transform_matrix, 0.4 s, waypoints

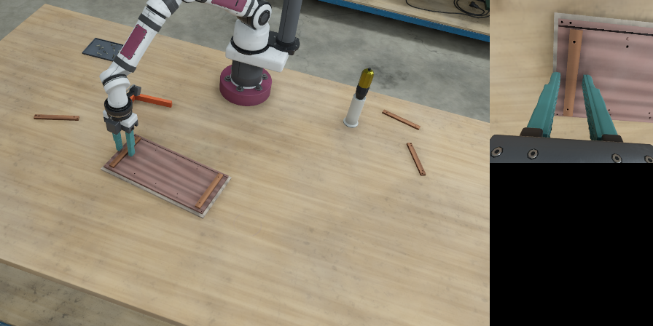R 415 -220 790, -1 0 -100, 15 99 0, 30. Camera 1196 291 1781, -65 -14 -75, -31 95 9
matrix: -0.988 0.154 -0.010 0.415 0.154 0.988 -0.003 -0.220 0.010 -0.004 -1.000 0.790; gripper: 0.030

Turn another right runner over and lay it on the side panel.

matrix: -0.930 0.364 0.042 0.401 0.364 0.931 -0.018 -0.259 -0.045 -0.001 -0.999 0.824
